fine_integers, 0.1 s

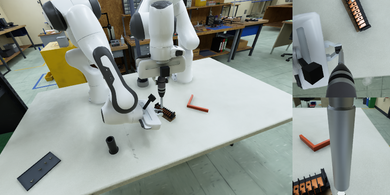R 509 -56 880, 0 96 -28, 100 0 0, 3. L 508 -45 1064, 1 0 -100, 9 100 0, 35. Camera 993 -254 1360, -78 21 -59, 31 95 -7
50885,-5645,87984,-14123,-14142,-10585,281,50806,-4499,106374,1408,31332,-24,3544

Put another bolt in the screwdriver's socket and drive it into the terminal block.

50880,-5652,87987,-14122,-14142,-10585,0,50806,-4498,105474,1405,31334,-15,40
